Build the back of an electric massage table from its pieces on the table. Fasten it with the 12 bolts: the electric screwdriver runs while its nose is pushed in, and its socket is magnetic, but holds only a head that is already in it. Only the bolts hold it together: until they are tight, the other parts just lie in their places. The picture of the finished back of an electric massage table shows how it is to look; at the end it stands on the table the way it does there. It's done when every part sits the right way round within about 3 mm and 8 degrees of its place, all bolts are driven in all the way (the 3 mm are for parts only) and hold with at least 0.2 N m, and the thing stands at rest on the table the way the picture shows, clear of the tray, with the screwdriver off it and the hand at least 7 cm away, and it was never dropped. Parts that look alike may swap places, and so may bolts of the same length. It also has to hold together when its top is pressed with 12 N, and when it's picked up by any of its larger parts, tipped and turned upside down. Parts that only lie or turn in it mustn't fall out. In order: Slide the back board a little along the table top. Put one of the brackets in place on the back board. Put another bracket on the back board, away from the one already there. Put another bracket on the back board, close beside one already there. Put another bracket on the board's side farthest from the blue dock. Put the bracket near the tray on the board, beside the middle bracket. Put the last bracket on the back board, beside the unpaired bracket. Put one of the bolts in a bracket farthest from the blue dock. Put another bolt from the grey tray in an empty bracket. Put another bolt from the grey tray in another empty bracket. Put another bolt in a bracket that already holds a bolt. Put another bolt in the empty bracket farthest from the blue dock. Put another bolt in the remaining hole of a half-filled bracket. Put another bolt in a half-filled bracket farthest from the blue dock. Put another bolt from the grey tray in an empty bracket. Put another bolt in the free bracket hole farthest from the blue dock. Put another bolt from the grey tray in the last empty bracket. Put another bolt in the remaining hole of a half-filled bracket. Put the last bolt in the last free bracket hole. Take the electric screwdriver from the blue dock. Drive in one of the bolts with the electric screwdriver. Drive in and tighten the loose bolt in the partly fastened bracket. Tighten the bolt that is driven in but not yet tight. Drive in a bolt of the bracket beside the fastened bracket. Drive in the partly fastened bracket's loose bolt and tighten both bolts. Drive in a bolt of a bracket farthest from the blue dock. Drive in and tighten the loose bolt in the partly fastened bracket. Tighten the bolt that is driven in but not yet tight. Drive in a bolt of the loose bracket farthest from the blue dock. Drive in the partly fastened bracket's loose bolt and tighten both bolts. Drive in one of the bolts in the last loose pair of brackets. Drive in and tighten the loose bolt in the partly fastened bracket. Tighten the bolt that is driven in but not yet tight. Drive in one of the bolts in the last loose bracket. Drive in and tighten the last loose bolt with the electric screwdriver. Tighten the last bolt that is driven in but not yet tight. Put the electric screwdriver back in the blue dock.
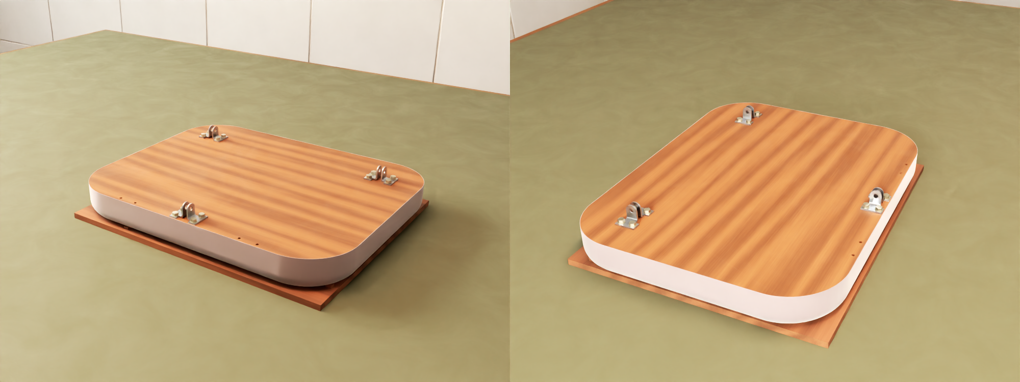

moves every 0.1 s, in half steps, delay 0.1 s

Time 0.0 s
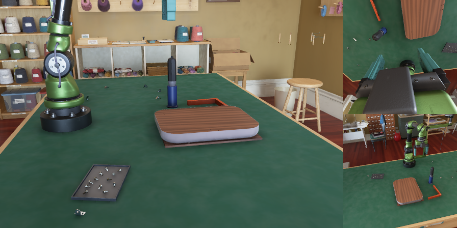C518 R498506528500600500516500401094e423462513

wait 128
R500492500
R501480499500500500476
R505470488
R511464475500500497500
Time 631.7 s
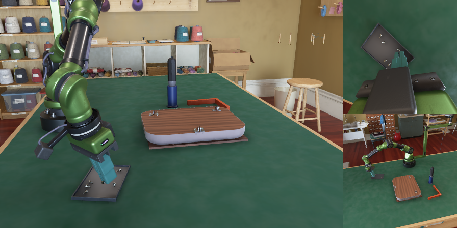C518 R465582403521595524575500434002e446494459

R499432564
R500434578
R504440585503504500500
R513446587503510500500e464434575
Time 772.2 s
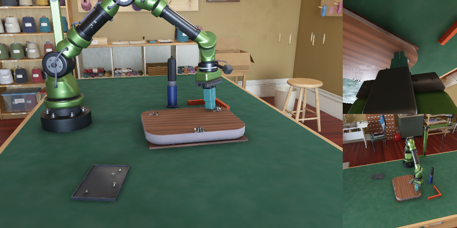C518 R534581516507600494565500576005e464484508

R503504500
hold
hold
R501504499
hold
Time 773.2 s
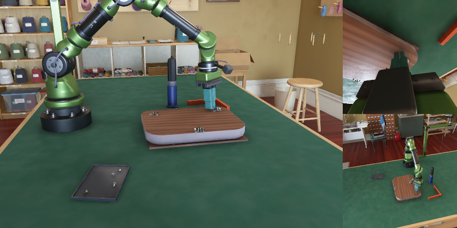C518 R534581516507600495565500576005e464485508

R501504499500500500509
R503502500
hold
hold
hold
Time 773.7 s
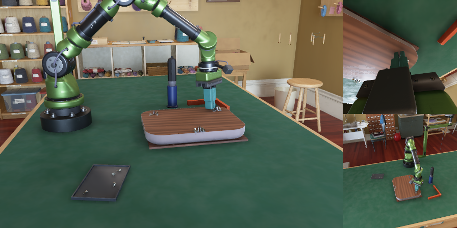C518 R534581516506600495565500576005e464485508

hold
R501502499
R501502499500500500509
hold
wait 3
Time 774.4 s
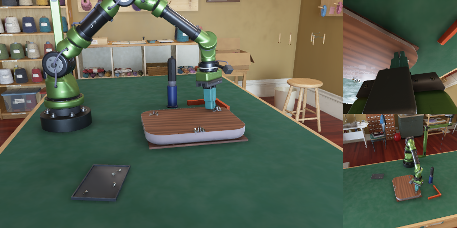C518 R534581516506600495565500576005e464485508

hold
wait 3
R501502499499500499514
R501502499499500499506
hold
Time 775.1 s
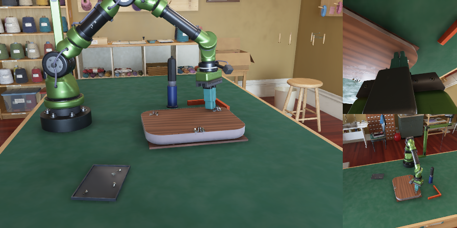C518 R534581516506600494565500576005e464485508

hold
R500500500500500500497
hold
hold
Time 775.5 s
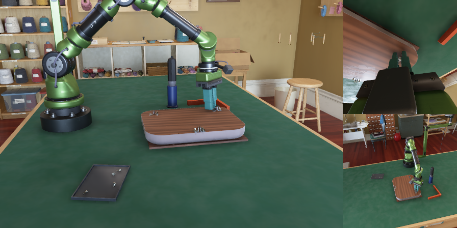C518 R534581515507600494565500576011e464485508

R500500500500500500497
hold
hold
R500500500500500500509
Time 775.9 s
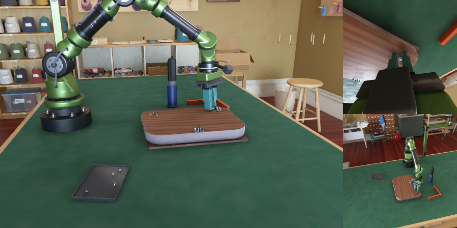C518 R534581515507600494565500576016e464485508

R500500500500500500497
hold
hold
R500500500500500500509
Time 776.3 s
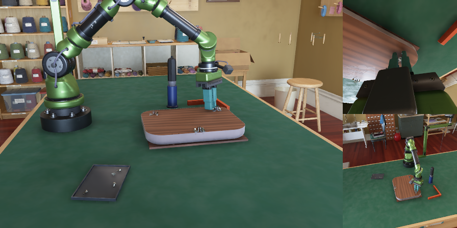C518 R534581515507600494565500576013e464485508

hold
hold
hold
hold
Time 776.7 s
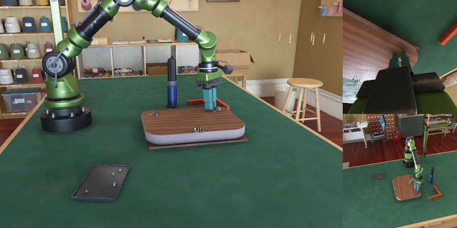C518 R534581515507600494565500576012e464485508

hold
hold
hold
hold
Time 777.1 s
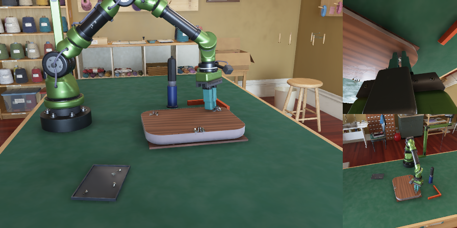C518 R534581515507600494565500576012e464485508

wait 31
R500494500
R501486499
R500474497501506499500
R496466496501518499500
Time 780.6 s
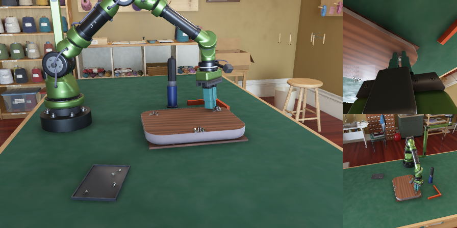C518 R534579515507600494565500576012e463484508

R489464488501534501500
R483470477500552503500
R477474466501566501500
R472478456501572501500
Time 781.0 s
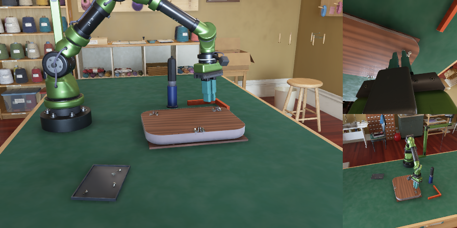C518 R532572512504600493585500553012e459480509

R469482448501574501500
R467486444500574500500
R466490439500574500500
R467490438501574501500
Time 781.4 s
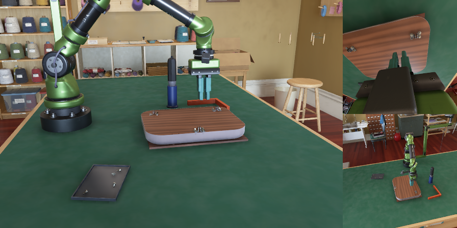C518 R525569500501600493600500501012e454476507

R465490434503574500500
R462492431501574499500
R459492428500574500500
R458492424501574501500
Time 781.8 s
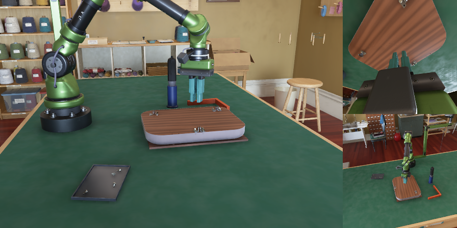C518 R517567486498600495585499448012e450474504

R456494420500574500500
R455496422500574500500
R455500424501574499500
R454500423501572499500
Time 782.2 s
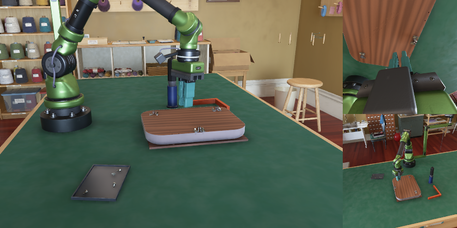C518 R507565469495600498545500411012e448472500

R452500425500572500500
R452502425500572500500
R449504425499572499500
R448504423499570499500
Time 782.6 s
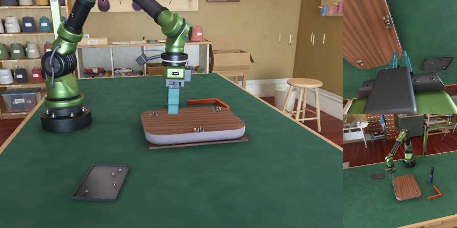C518 R497566453496600501492500400012e446472496

R448504423499570499500
R448506423499570499500
R447508425499570499500e512514478
R447508425499572499500
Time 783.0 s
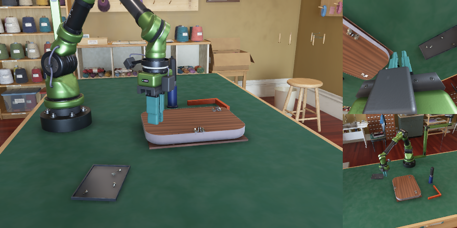C518 R486567437497600502443500418012e447474491

R447510428500572500500
R444514428500572500500
R443518429499574499500
R445520432499574499500
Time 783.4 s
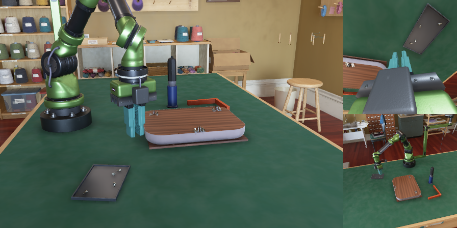C518 R474570421499600503409500459012e450478484

R450522436497574500500
R447522439497574500500
R447524442497572500500
R451526447497570500500
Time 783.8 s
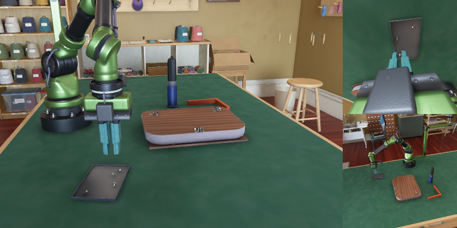C518 R462574407500600502401500514012e453485475

R458528454497566500500
R466528464499560501500
R473528473500552500500
R479528478499542499500
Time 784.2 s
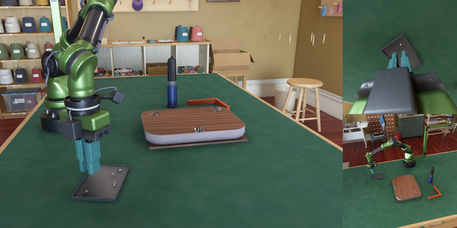C518 R454580399500600501418499557012e455492469

R484528485497534500500
R490526493499524501500
R494518497500514500500
R497508497
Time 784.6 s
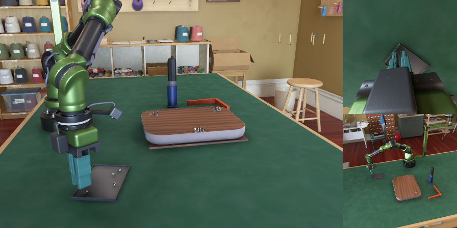C518 R451586396500600500433500574012e456496466

hold
R500500500
hold
hold
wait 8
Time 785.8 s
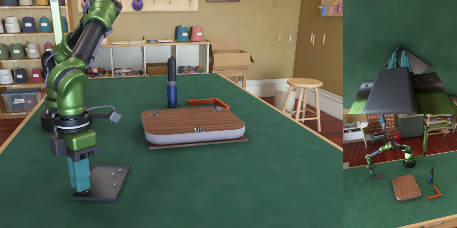C518 R451586396500600500434500575012e456496466

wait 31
R501500501
R504502504
R506506505
R507506507
R509506508
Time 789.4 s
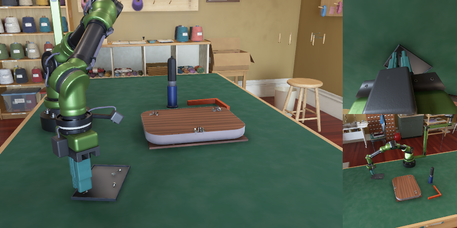C518 R452587397500600500434500575012e457496467

R509504508
R509504508
R509502508
R507504507
